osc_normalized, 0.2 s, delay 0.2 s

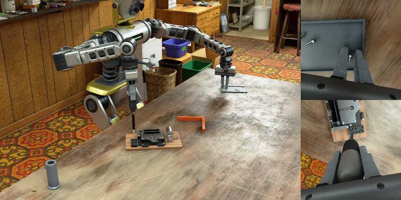R 371 -422 229, 3 3 -100, 64 -77 -1, 32. L 447 388 16, 0 0 -100, -98 -18 0, 12. Base. Camera 1278 -1694 853, -50 78 -38, 84 53 -2

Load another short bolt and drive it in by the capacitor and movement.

[0.000, 0.000, 0.000, 0.000, 0.000, 0.000, 1.00, -0.008, 0.032, 0.032, 0.027, 0.009, 0.001, 0.50, 0.000, 0.000, 0.000]
